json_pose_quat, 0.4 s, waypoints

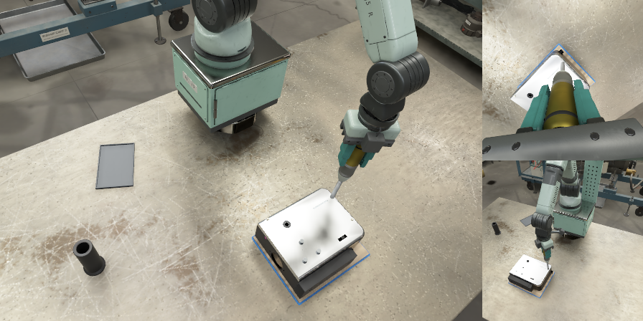R 444 11 238, -1 0 -100, 59 81 0, 34. Camera 662 -489 829, -46 40 -80, 57 82 8
{"arm": {"position": [0.444, 0.011, 0.238], "rotation": [0.003, -0.309, -0.951, 0.000], "gripper": 0.034}}

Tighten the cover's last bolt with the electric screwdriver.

{"arm": {"position": [0.444, 0.011, 0.235], "rotation": [0.003, -0.309, -0.951, -0.001], "gripper": 0.023}}
